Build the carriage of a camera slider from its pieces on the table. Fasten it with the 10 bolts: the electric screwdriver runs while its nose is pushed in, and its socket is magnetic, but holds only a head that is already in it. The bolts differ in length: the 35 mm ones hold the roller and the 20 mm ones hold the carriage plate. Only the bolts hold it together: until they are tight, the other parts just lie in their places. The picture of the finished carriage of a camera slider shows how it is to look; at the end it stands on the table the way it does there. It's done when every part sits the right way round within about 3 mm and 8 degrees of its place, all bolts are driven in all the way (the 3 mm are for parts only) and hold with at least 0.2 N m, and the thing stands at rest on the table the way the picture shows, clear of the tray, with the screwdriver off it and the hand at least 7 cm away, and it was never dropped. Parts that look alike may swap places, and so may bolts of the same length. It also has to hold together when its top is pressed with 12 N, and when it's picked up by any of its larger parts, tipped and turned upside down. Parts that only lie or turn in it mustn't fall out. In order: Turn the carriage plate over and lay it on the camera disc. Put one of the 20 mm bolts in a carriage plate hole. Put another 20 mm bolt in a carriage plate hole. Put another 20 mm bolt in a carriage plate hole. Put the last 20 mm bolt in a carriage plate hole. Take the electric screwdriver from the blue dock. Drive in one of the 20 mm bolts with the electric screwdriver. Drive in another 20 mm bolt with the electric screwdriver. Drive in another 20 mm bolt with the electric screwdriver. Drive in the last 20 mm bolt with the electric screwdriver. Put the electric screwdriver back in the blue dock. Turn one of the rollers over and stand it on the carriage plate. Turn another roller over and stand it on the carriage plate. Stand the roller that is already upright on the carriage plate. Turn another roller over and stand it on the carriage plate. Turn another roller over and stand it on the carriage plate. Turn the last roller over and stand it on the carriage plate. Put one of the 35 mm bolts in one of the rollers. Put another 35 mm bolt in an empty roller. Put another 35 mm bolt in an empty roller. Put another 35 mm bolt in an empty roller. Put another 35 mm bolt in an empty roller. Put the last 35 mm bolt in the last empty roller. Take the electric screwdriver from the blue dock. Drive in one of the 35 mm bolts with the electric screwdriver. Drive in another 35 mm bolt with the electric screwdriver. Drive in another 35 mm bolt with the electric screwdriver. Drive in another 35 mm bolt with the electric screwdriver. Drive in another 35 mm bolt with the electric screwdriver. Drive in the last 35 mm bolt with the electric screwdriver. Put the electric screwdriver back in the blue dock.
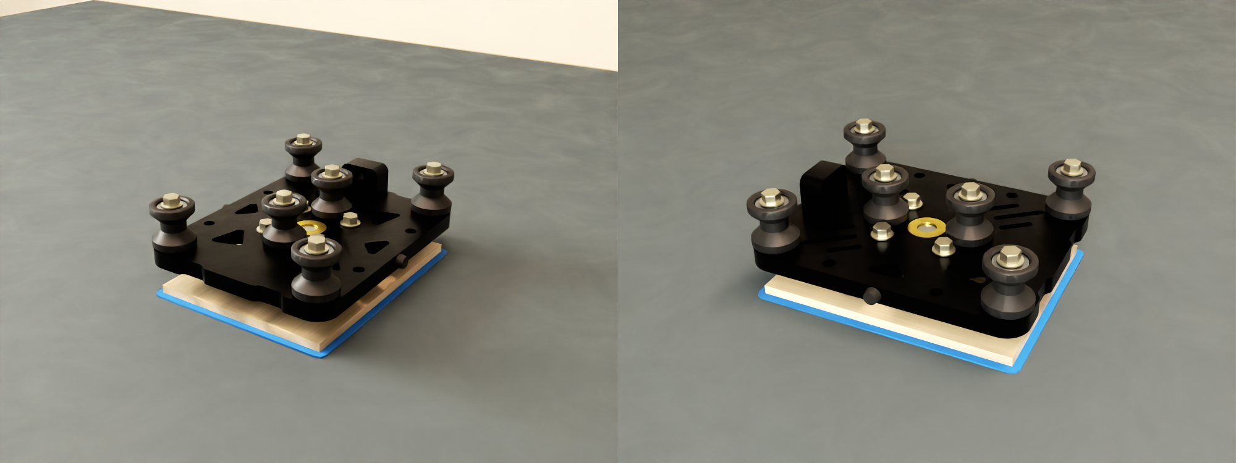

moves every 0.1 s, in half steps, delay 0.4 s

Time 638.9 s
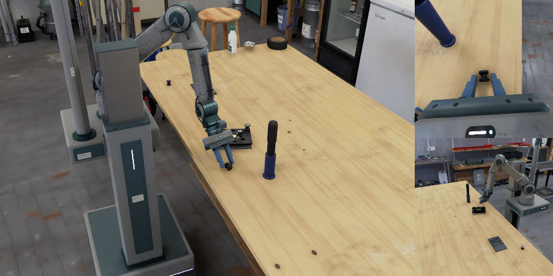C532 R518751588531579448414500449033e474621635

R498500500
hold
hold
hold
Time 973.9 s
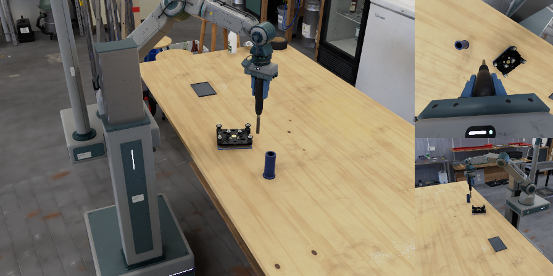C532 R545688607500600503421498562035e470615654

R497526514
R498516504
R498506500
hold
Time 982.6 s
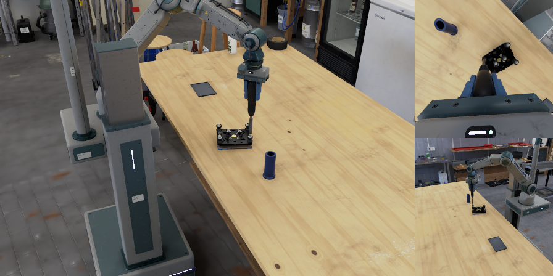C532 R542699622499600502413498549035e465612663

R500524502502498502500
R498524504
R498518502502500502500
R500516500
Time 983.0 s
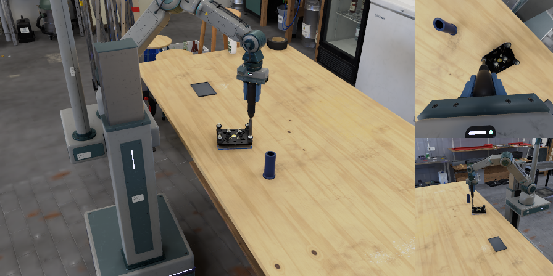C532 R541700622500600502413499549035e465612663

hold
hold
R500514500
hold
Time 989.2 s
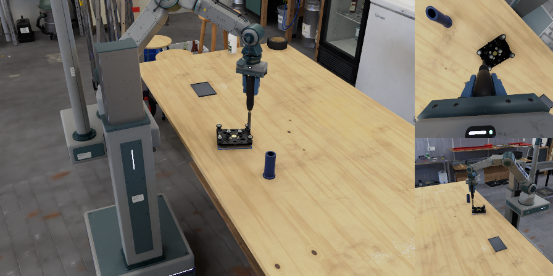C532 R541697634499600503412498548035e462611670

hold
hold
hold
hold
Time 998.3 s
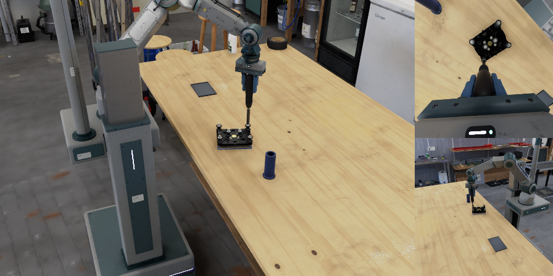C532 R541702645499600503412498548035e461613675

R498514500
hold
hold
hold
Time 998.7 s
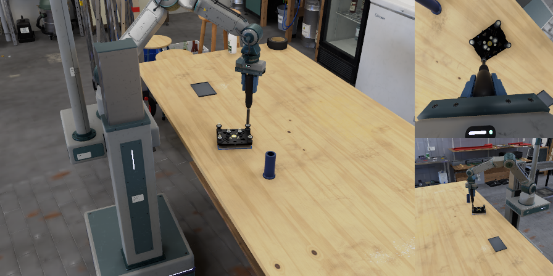C532 R541702645499600503412497548035e461613675

R500514500
hold
R498514502
hold
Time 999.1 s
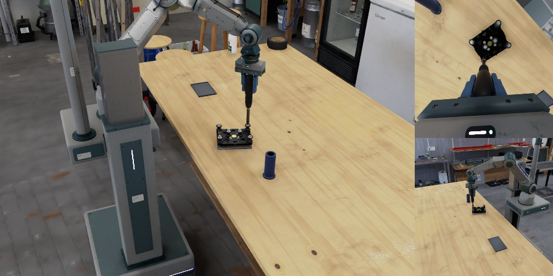C532 R541702645499600503412498548035e461613675

hold
R500514500
hold
Re505510512
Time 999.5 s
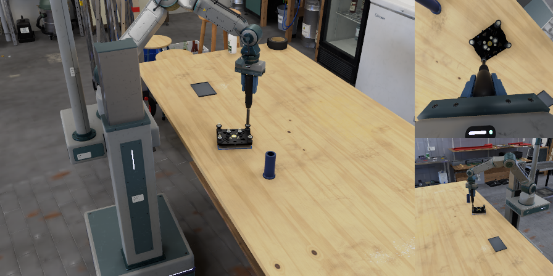C532 R541702645499600503412498548035e461613675

hold
hold
hold
hold
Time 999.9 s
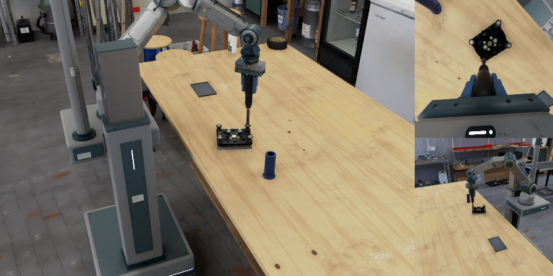C532 R541702645499600503412498548035e461613675

hold
hold
R500514500
hold
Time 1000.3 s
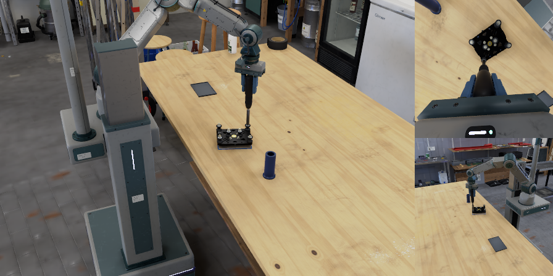C532 R541703645499600503412498548035e461614677

R500514502
hold
R498516502
hold
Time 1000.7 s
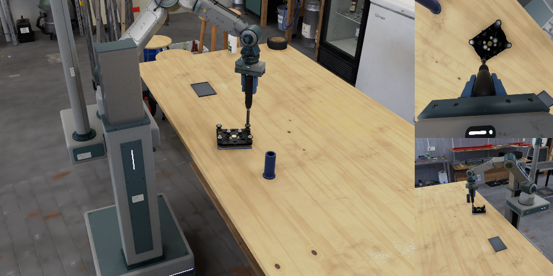C532 R541703645499600503412498548035e462614677

hold
hold
hold
hold
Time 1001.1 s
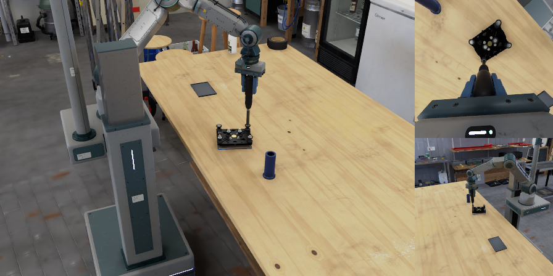C532 R541703645499600503412498548035e462614677

hold
R500514500
hold
R500516500
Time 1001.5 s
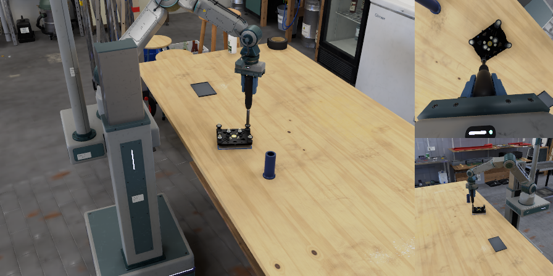C532 R541703645499600503412498548035e462614677

hold
hold
hold
hold
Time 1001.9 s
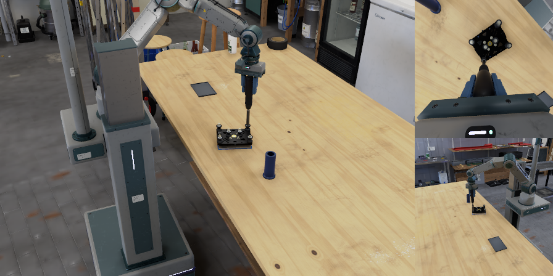C532 R541703645499600503412498548035e462614677

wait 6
R498512502
R498506502
R498498502
R498486502
R498478500
R496470496
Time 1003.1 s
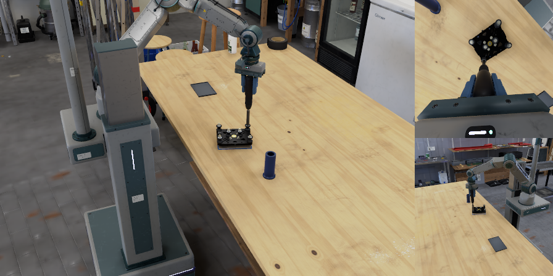C532 R541703645499600503412498548035e462614677

R487472483
R476484467
R468494456
R463496452
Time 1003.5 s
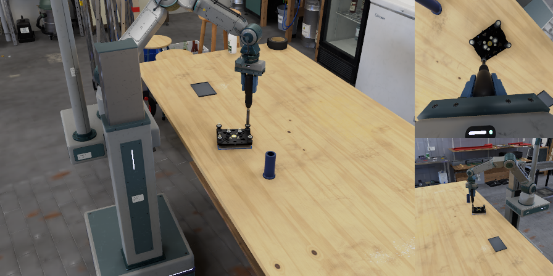C532 R541701645499600503412498548035e460613677

R468500460
R479504475
R489504489
R496500496
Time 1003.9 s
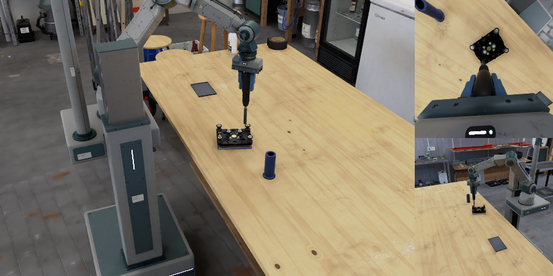C532 R538697641499600503412498548035e458609674

hold
hold
hold
hold
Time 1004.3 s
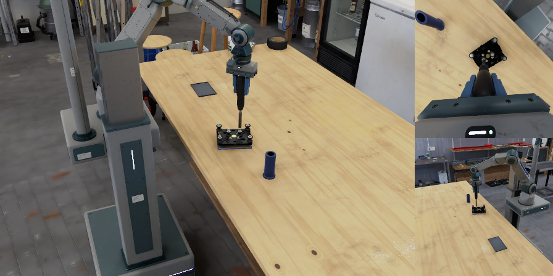C532 R532698634499600503412498548035e456607672

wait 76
R500500500
R502502500
R502506500
R500508500
R498512500
R498514500
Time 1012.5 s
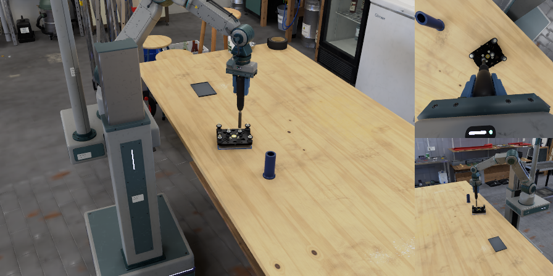C532 R532698634499600503412498548035e456607672

R500522500
R502524500
hold
hold
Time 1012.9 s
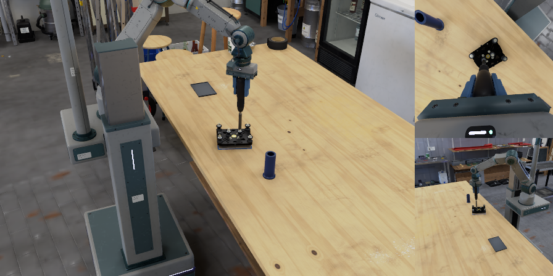C532 R532700634499600503412498548035e456608672

R504520504
R504516500
hold
R500514502
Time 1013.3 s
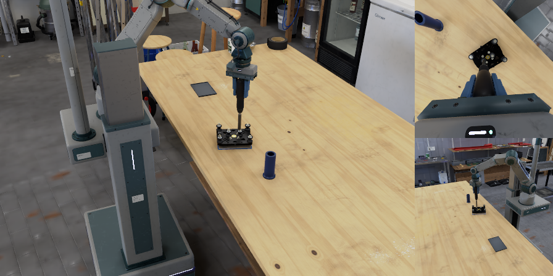C532 R531701633498600503412497548035e458608672

hold
hold
hold
R498508500
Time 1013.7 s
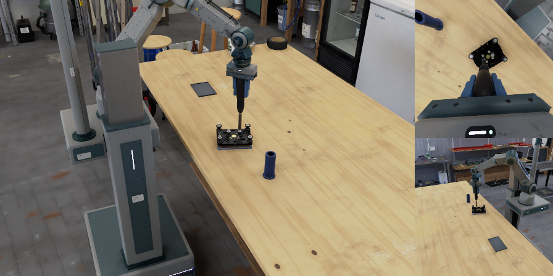C532 R532701633499600503412497548035e457608672

R500512500
hold
R500510502
hold
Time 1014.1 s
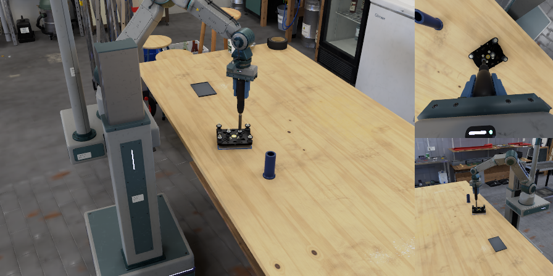C532 R532702633499600503412498548035e457609672

hold
hold
hold
Re505506510
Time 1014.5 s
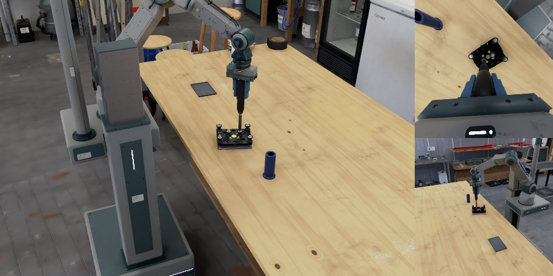C532 R532702633499600503412497548035e458609672

hold
hold
R500508500
hold
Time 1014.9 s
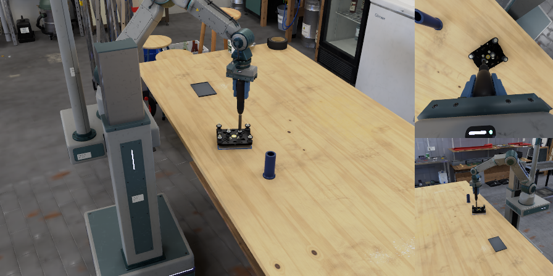C532 R532702633499600503412498548035e457609672

R500510500
hold
R500512500
hold
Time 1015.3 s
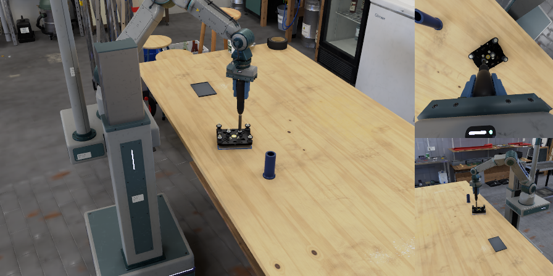C532 R532702633499600503412498548035e458609673

R500512502
hold
R500514500
hold
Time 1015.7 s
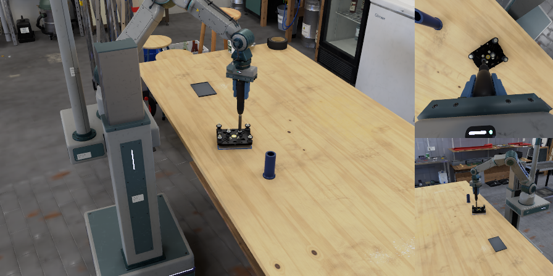C532 R532703633499600503412498548035e458609673

hold
hold
hold
hold
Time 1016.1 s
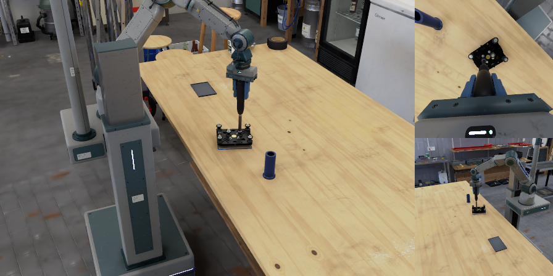C532 R532703634499600503412498548035e458609673

R500514502
hold
hold
hold
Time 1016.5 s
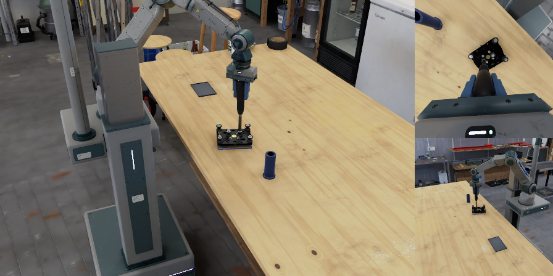C532 R532703633499600503412498548035e458609673

hold
hold
R500514500
hold
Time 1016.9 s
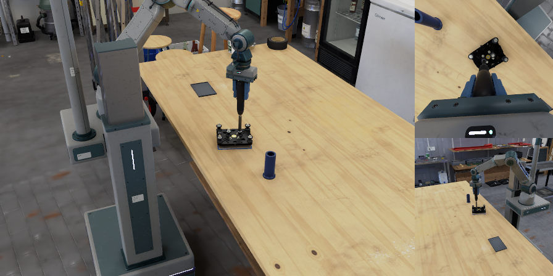C532 R532703633499600503412498548035e458609673

hold
hold
hold
hold
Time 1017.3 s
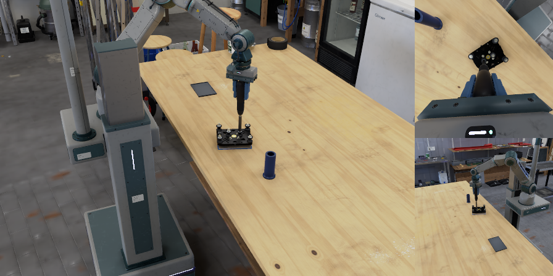C532 R532703633499600503412498547035e458609673

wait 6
R500512502
R500506502
R500498500
R500486500
R498476500
R488470501
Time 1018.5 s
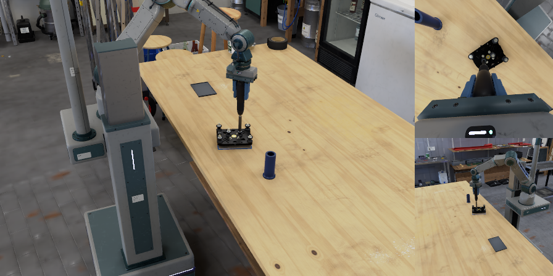C532 R532703633499600503412498548035e458609673

R474470499
R456484500
R446496501
R454502501
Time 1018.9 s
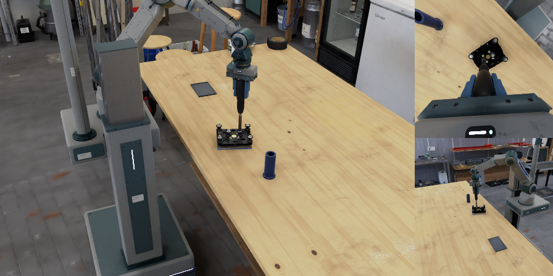C532 R532701633499600503412498548035e457609673

R472502500
R488502499
hold
hold
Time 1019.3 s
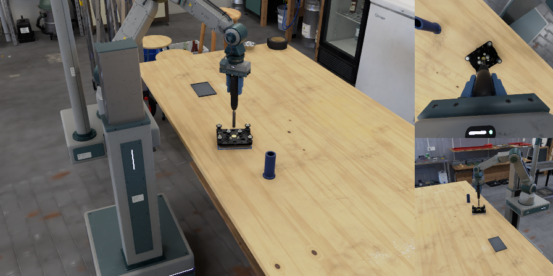C532 R524698634499600503412498548035e449603672

hold
hold
hold
hold
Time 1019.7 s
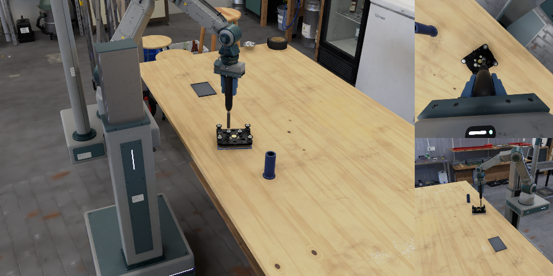C532 R520698633499600503412498548035e447602672

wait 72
R500500500
R502504502
R502508502
R500510500
R498512500
R500516500
R502522502
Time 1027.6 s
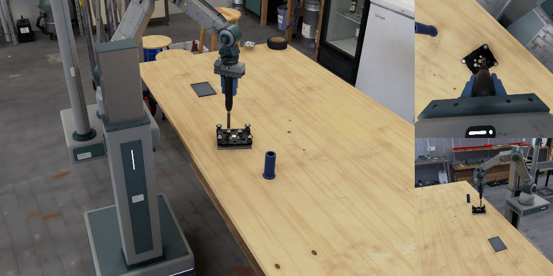C532 R520699633499600503412498548035e447602672

R502522502
hold
R500514500
hold
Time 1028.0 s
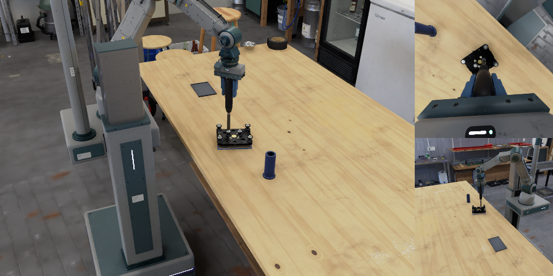C532 R520701633499600502412498548035e448603673

hold
R500512500
hold
R498510500
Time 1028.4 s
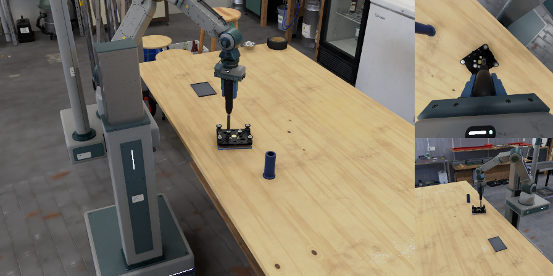C532 R520702633499600503412497548035e449603673

hold
R500512500
hold
hold
